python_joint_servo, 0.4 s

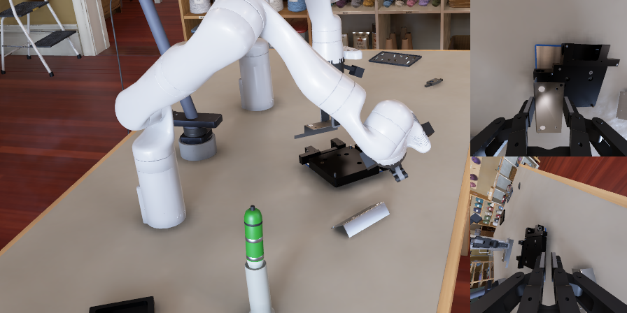R joints -30 57 -30 84 -29 64 62, 552 -208 129, -13 79 -60, 54 -45 -71, 8. L joints 61 30 27 109 -27 42 -65, 368 13 120, 1 -12 -99, 72 -69 9, 44. Camera 810 -1582 851, -36 82 -44, 93 35 -12
right.servo_j([-0.516, 0.989, -0.522, 1.475, -0.501, 1.124, 1.082])
right.gripper.move(0.008)
left.servo_j([1.073, 0.521, 0.465, 1.903, -0.467, 0.741, -1.128])
left.gripper.move(0.044)

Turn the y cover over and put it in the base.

right.servo_j([-0.446, 0.906, -0.555, 1.503, -0.315, 1.016, 1.323])
right.gripper.move(0.009)
left.servo_j([1.134, 0.604, 0.482, 1.899, -0.416, 0.731, -1.189])
left.gripper.move(0.035)
